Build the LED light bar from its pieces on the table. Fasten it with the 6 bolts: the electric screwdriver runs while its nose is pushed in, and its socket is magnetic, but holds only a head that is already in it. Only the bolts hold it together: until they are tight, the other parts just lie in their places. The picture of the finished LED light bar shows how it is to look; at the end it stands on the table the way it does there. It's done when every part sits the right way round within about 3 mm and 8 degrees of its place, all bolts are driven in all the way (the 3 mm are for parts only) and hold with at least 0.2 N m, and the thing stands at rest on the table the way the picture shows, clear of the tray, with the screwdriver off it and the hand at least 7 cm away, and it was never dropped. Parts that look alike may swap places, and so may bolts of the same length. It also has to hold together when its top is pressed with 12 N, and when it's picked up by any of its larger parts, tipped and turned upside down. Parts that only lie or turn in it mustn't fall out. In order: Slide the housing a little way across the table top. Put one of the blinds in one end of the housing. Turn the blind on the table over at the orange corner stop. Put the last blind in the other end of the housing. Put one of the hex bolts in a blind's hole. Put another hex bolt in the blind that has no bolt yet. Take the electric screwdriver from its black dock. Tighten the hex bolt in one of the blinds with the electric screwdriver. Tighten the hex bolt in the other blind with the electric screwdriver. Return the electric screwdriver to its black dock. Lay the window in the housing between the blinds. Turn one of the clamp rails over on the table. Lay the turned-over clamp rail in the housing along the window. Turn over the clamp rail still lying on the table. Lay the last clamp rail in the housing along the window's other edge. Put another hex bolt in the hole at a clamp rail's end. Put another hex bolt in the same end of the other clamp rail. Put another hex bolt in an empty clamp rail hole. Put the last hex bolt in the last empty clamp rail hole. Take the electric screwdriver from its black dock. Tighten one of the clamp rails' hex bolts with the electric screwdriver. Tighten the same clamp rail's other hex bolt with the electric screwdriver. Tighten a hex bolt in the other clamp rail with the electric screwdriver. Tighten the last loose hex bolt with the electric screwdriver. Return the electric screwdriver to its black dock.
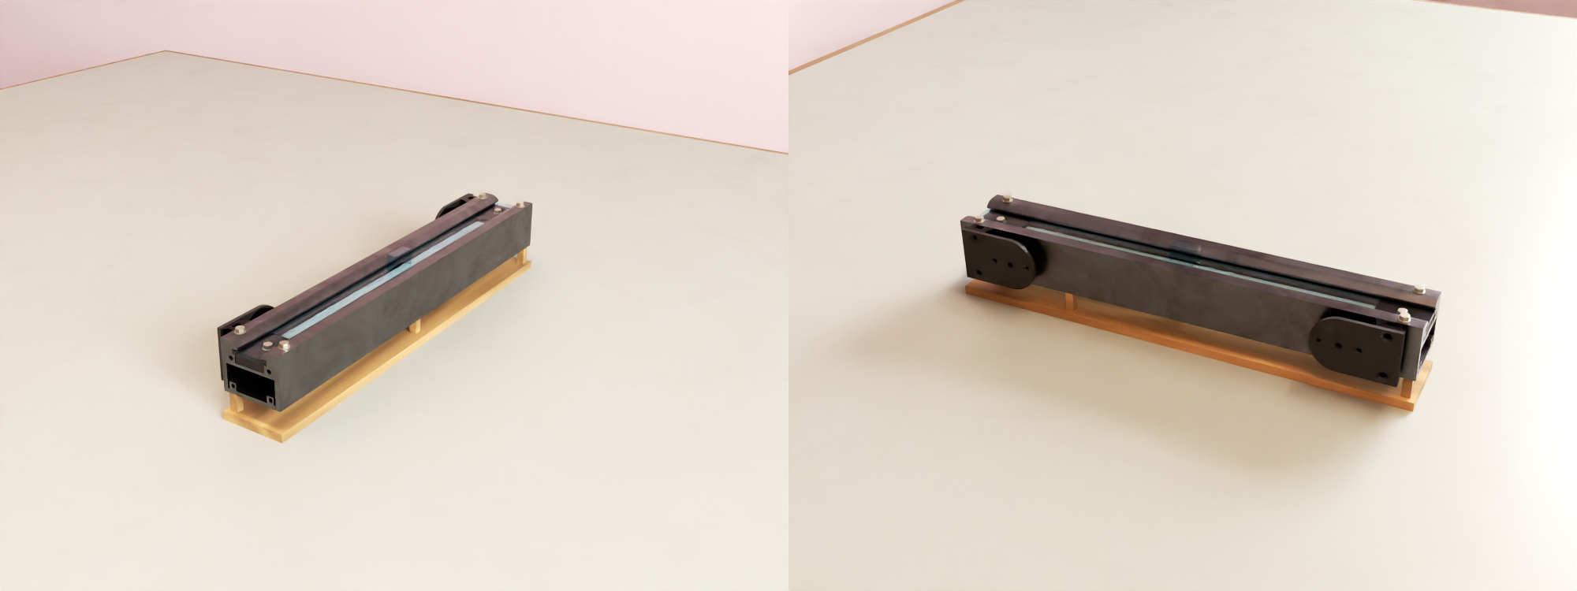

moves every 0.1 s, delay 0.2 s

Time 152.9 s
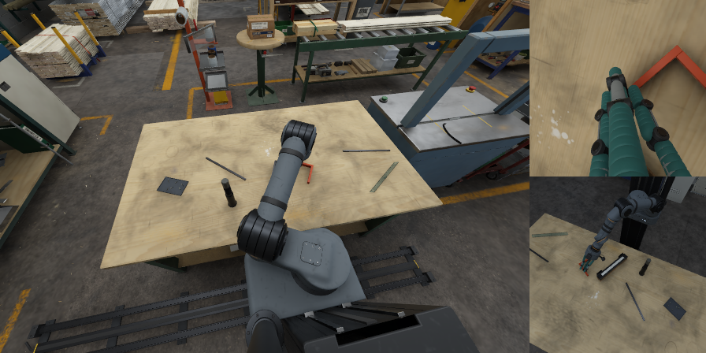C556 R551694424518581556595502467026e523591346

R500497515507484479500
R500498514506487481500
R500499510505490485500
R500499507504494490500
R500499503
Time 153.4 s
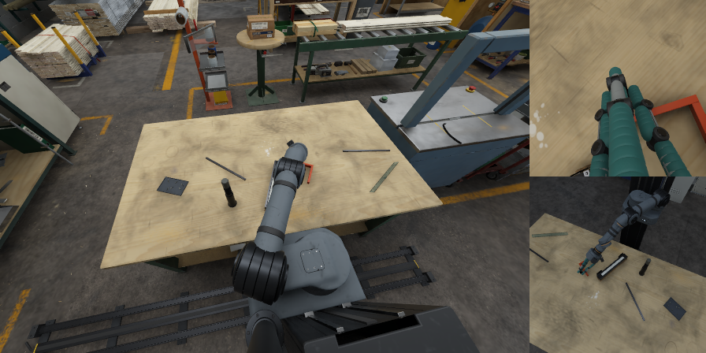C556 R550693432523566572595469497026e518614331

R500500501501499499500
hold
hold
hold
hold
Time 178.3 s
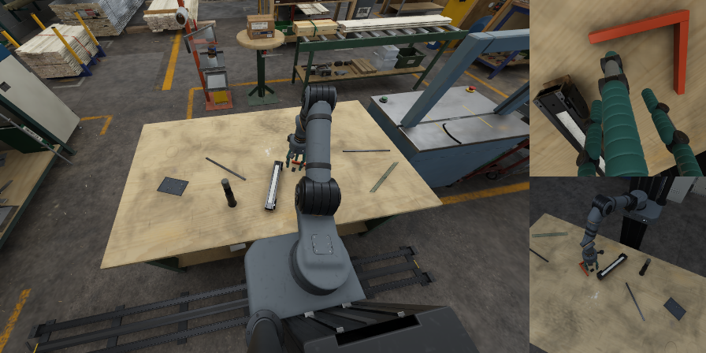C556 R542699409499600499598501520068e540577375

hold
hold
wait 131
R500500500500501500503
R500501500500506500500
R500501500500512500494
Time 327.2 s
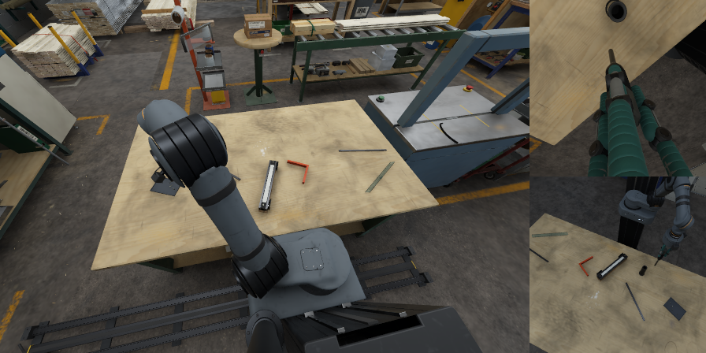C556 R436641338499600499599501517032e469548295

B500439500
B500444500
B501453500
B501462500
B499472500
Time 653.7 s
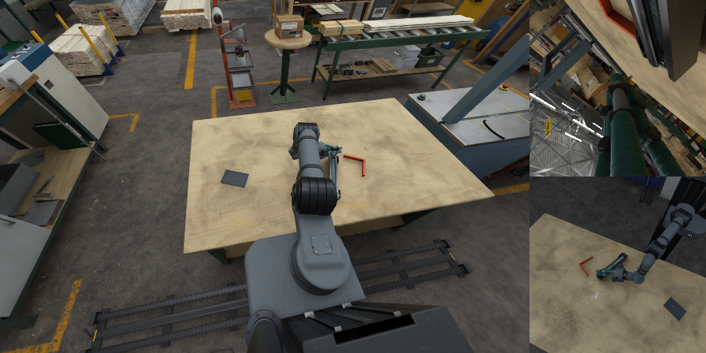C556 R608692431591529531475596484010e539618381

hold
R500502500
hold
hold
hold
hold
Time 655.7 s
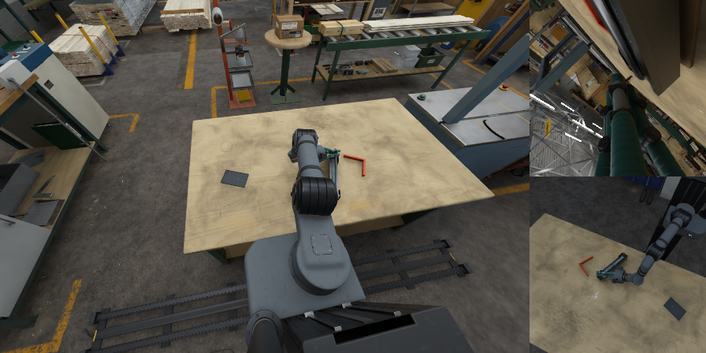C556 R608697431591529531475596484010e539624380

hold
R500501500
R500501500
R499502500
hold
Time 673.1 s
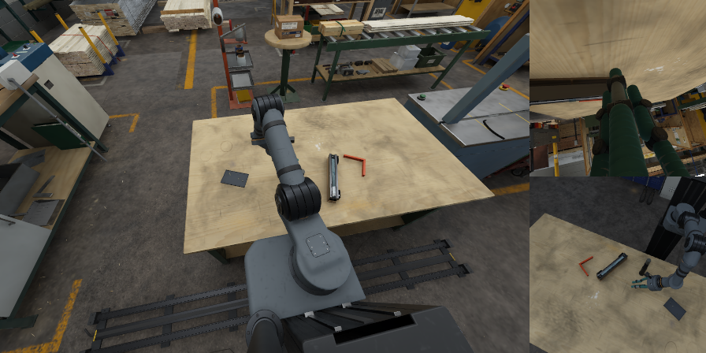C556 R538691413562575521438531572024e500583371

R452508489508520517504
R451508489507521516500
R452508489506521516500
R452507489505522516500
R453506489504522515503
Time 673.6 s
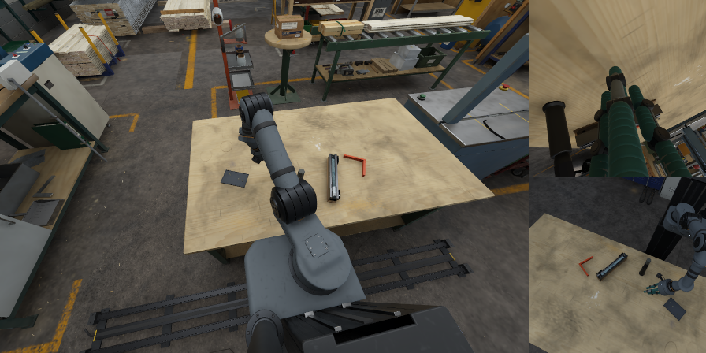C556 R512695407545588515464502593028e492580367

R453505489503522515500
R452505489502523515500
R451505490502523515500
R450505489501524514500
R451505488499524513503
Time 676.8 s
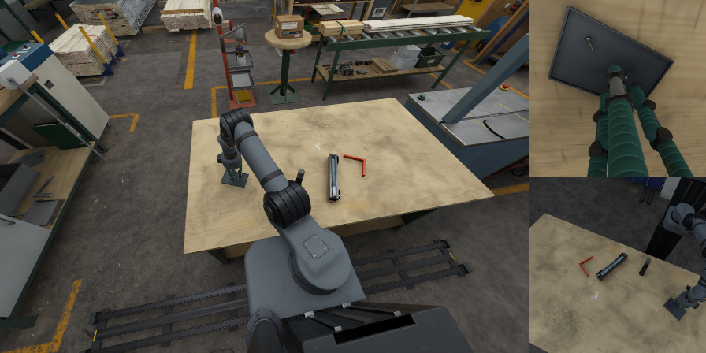C556 R458710394500600499555500583032e477590363

R500503499
R500504500
R500505500
R500505500
R500505500
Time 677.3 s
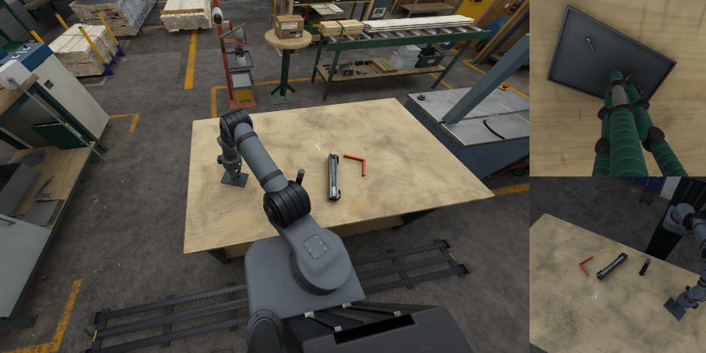C556 R457712393500600499555500583017e477592363

R500504500
R500503500
R500502500
hold
R500501500
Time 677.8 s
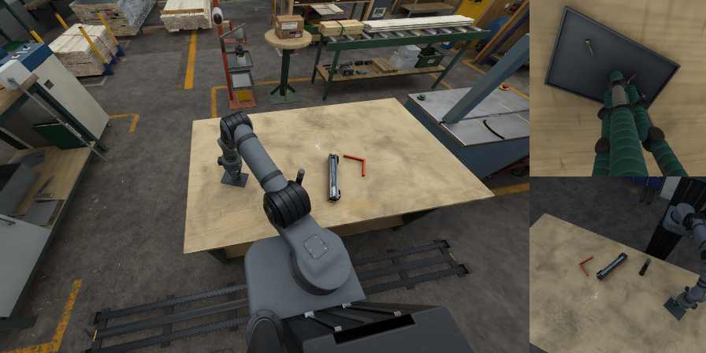C556 R457715393500600499555500583017e476594363

hold
R500502500
hold
R500500500
hold
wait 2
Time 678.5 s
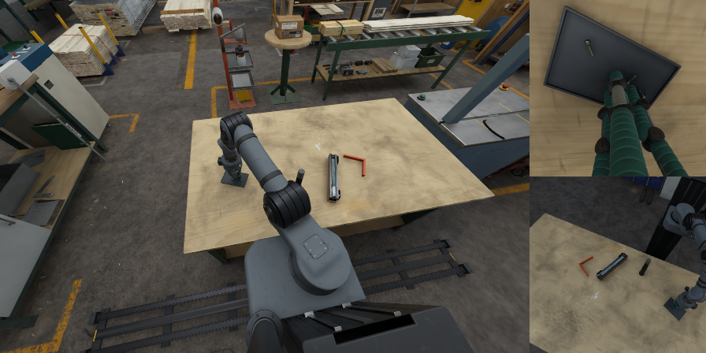C556 R457715393500600500555500583017e476594363

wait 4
R501500501
R503500502
R505500503
R505500504
R503500503
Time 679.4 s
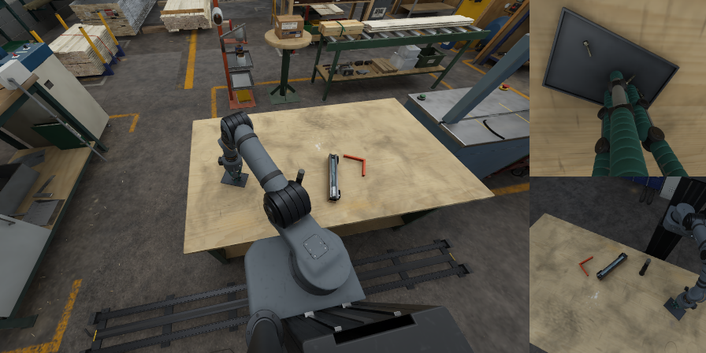C556 R458715394500600500555500583017e477594363

R501500501
hold
R500500500500500500492
hold
hold
hold
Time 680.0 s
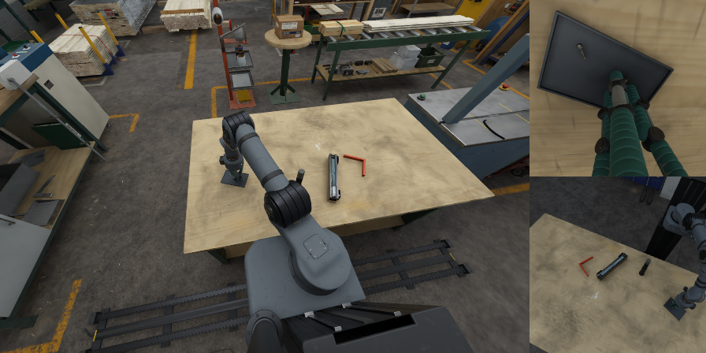C556 R459715395500600499555500583017e478594364

hold
hold
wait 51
R500495500
R500487500
R500475500500501501500
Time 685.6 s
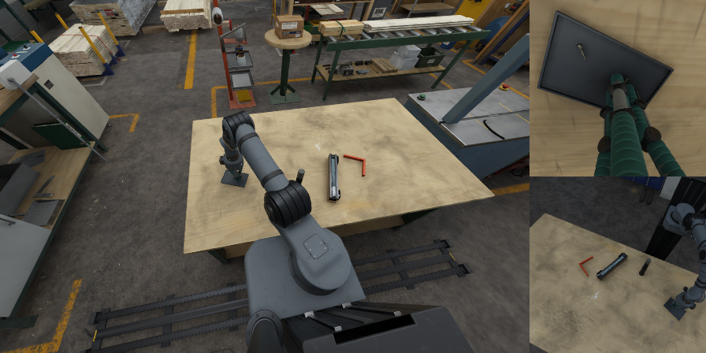C556 R459715395500600499556500583009e478594364

R499464501500502502500
R499463502499505507500
R500470503497510513500
R501479506496514517500
R500486506495515519500
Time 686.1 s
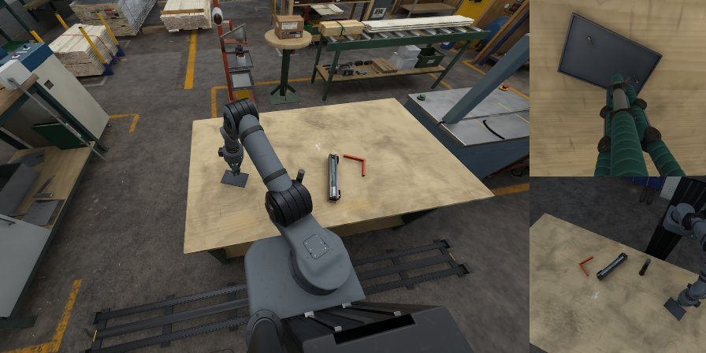C556 R459699396492600499560505580009e482582362

R500490506494514520500
R500490506493514520500
R500491507492514520500
R500491507491514520500
R500491507490513520500
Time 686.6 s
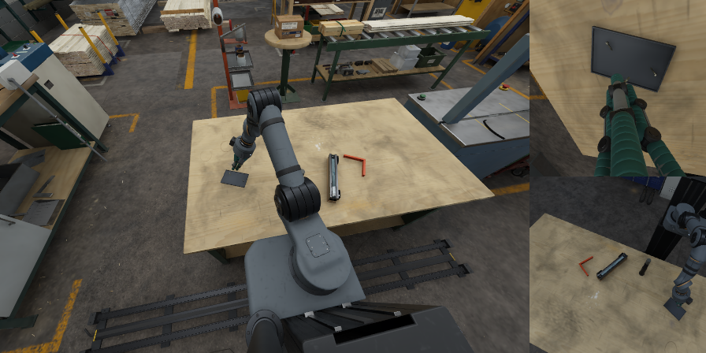C556 R459692398462592497572532562009e499576368

R500491508489512520500
R500491508489512520500
R501490508488511520500
R501490507487510520500
R502491507486509520500
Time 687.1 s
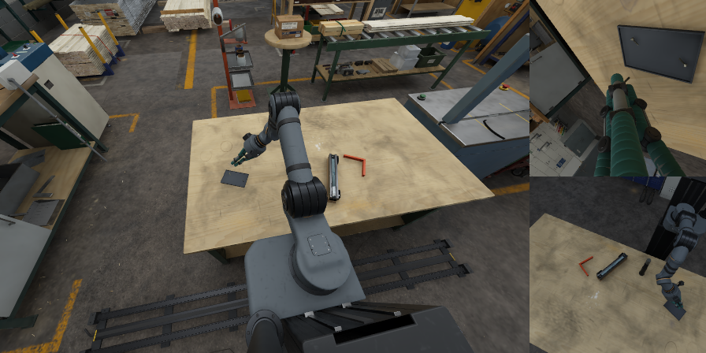C556 R458686402428570494565569532009e514583375

R501491507486508520500
R501491506486507519500
R501492505487506516500
R501494504490504512500
R501497502495502507500
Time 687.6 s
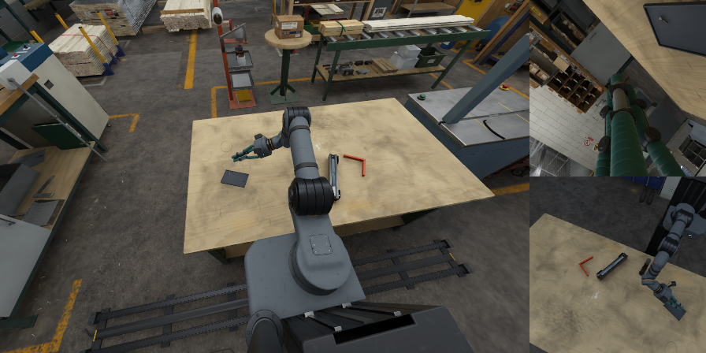C556 R459681406408539492539592503009e527600381

R500499500498501503500
hold
hold
hold
hold
hold
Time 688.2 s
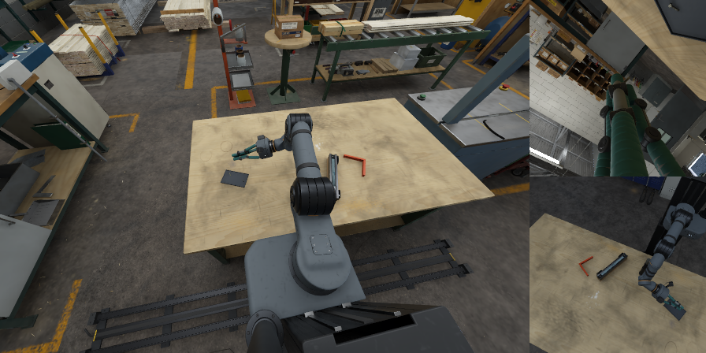C556 R459679407405530493530595495009e530607382

B500496500
B500489500
B500481500
B500473500
B500466500
B500461500
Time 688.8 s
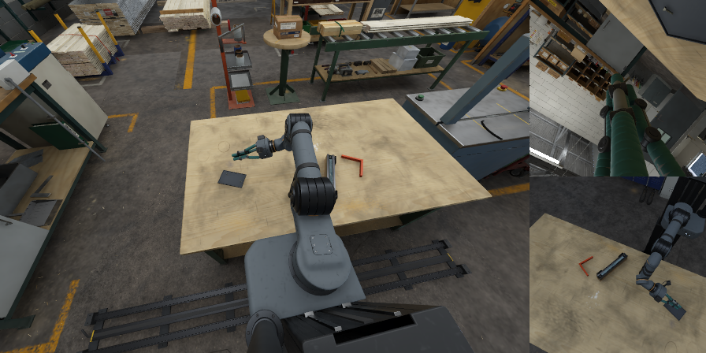C556 R459680407405530493530595495009e529607382

B500455501
B500449501
B500443500
B500439500
B500436500
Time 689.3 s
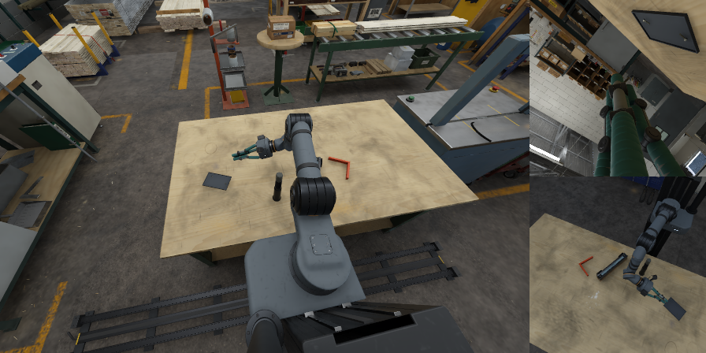C556 R459680407405530493530595495009e528607381

B500433501
B499431501
B499430500
B500429500
B500428500
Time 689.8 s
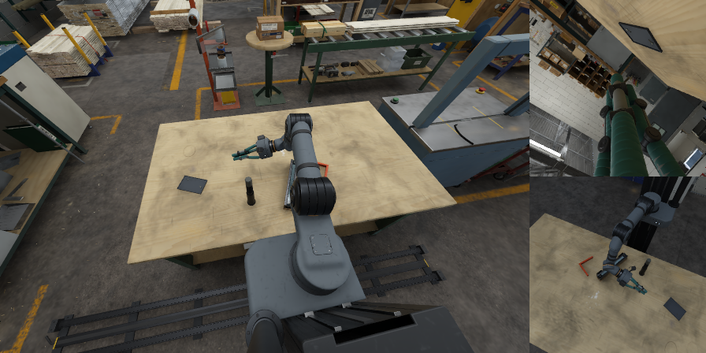C556 R459680407405530493530595495009e526607381

B500430501
R500500500 B499431501
B499434500
B500438500
B500441500
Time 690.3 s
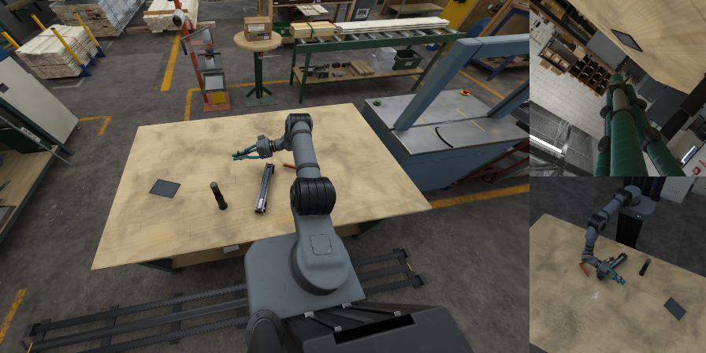C556 R459680407405530492530595495009e530607382

B500445501
B499450500
B499457500
B500463500
B500470501
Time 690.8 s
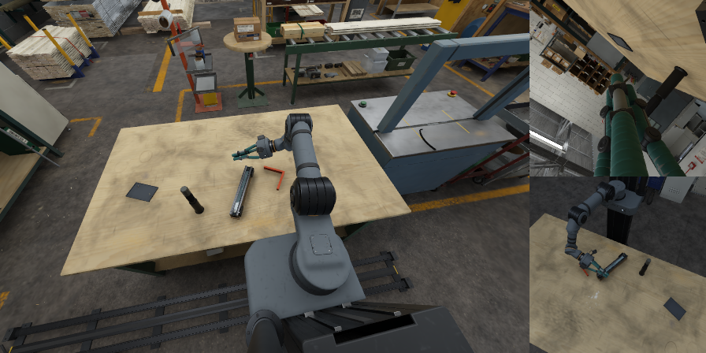C556 R459680407405530492530595495009e530607382

B500477500
B500484500
B500491500
hold
hold
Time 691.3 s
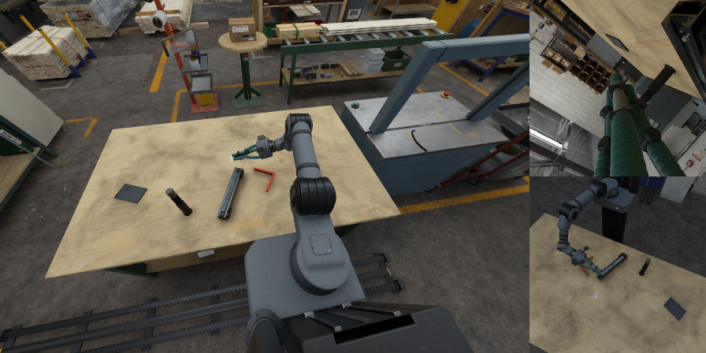C556 R459680407405530492530595495009e530607382

hold
hold
hold
hold
hold
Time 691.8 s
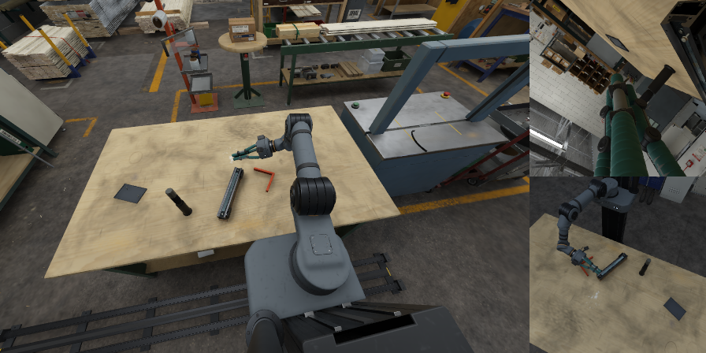C556 R459680407405530493530595495009e530607382

hold
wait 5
R499505500
R498513500
R497521500
R496527500
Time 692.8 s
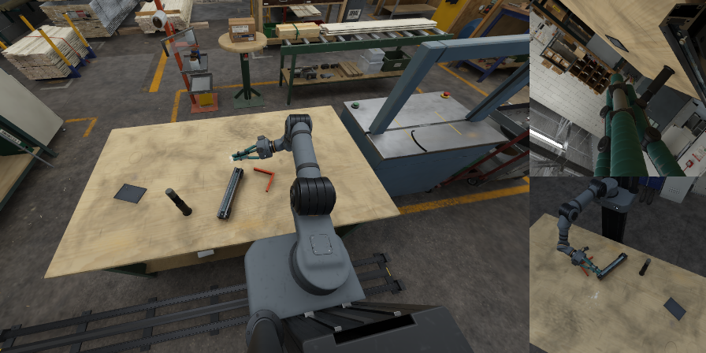C556 R459680407405530493530595495009e530608382

R495527499
R496523499
R497515499
hold
hold
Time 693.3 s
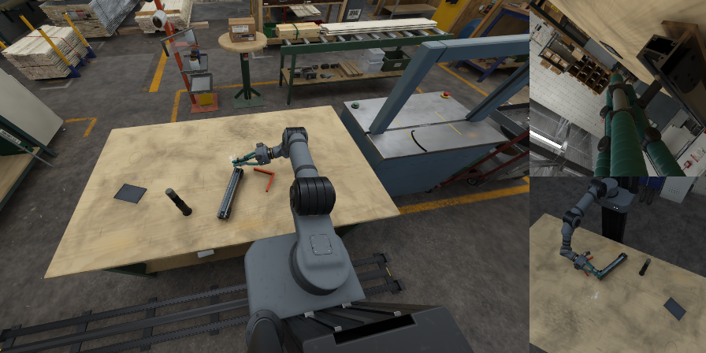C556 R457694407405529492530595495009e529622380

R500500501
hold
hold
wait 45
R501502499
R501504499
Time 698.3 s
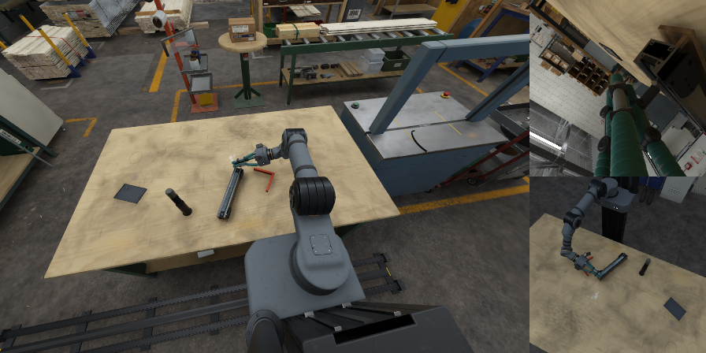C556 R457695407405530493530595495009e528623380

R500505499
R500504498
R500503498
R501503499
R501503500
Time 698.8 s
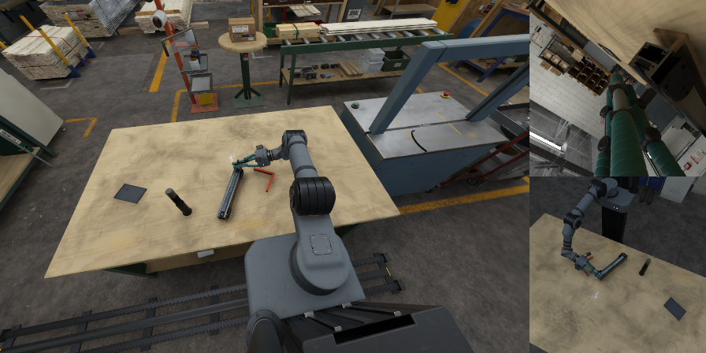C556 R457697406405530492530595495009e529625380

R500503500
hold
R500501500
R500501500
R500501500
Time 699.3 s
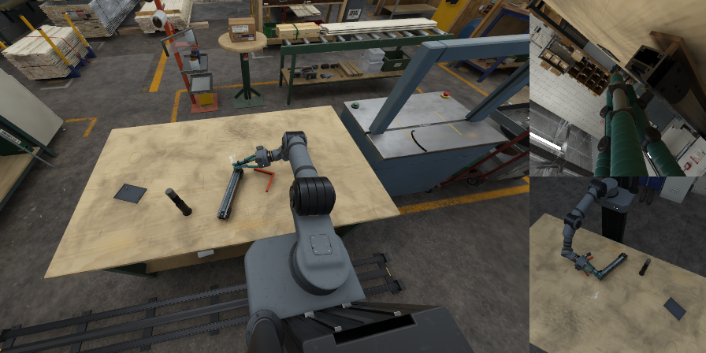C556 R457698406405530492530595495009e529626379

hold
R500501500
hold
R500501499
hold
R500501500
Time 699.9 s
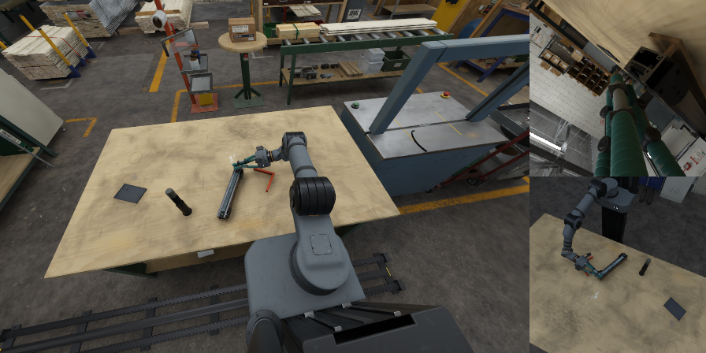C556 R457698406405530492530595495009e529627379

hold
R500501500
hold
R499501500
hold
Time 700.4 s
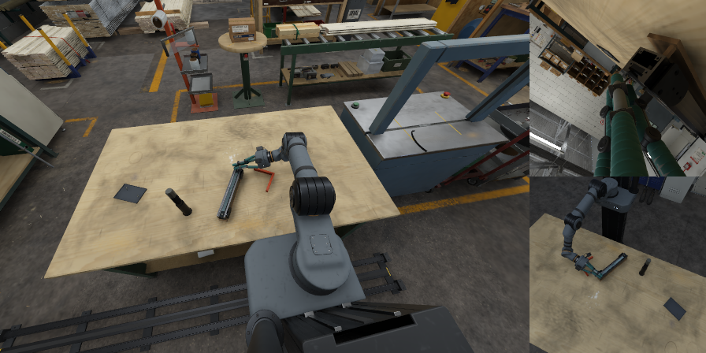C556 R457699406405530492530595495009e529627379

R500501500
hold
R501501500
R501502500
hold
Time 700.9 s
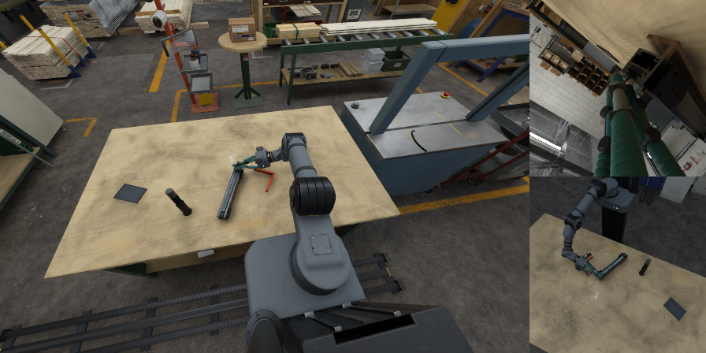C556 R457699406405530492530595495009e529628379

R500500500
hold
hold
hold
hold
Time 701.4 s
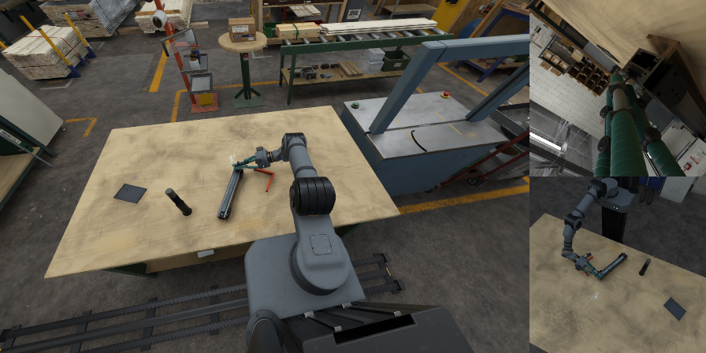C556 R457699406405530493530595495009e529628379

hold
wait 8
R500500500500500500504
hold
hold
R500499500
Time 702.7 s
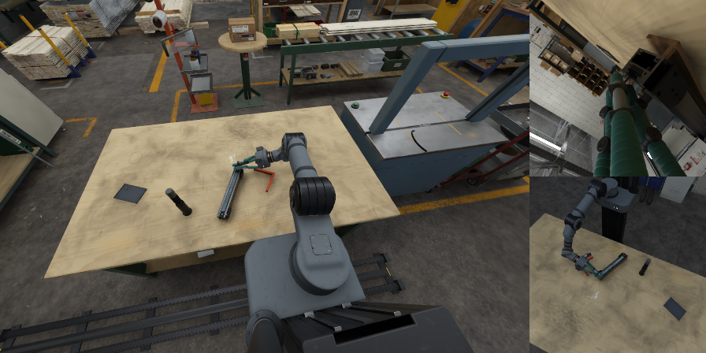C556 R457699406405530493530595495011e529628379

hold
hold
hold
hold
hold
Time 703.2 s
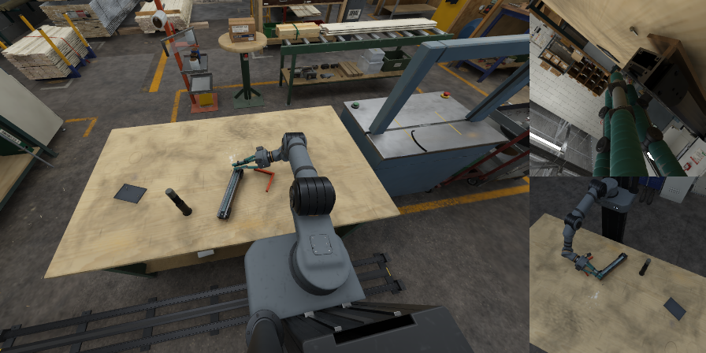C556 R457699406405530493530595495013e529627379

hold
hold
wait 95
R502499500
R507496501
R511489501
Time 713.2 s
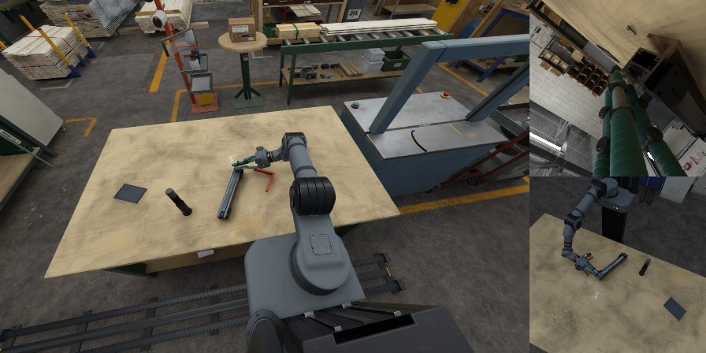C556 R457699406405530492530595495013e529627379

R512480500
R509472501498501498505
R505467501494502493500
R501472500491503488513
R498486499488505484500
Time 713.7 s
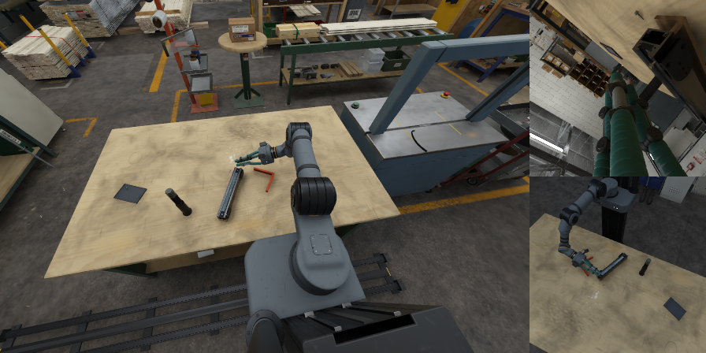C556 R462691406405531494531595494014e532617381

R496499499485507482509
R496504500485509481500
R497504500486510480507
R497504499487511480500
R497505499488512481509
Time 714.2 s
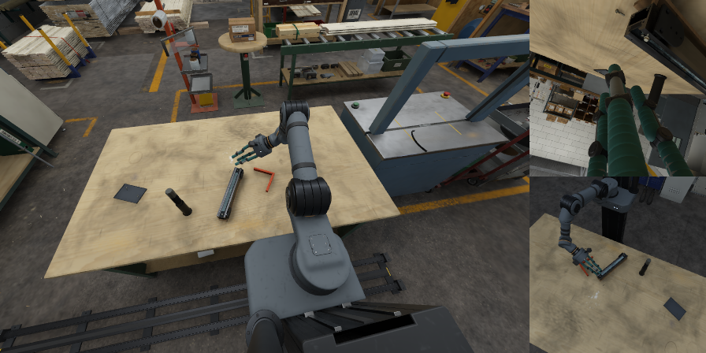C556 R461685406417556494555577468034e524593380

R497505499489513481500
R497504500490514480507
R497504500491514480500
R497504500492515480509
R497504500493516481500
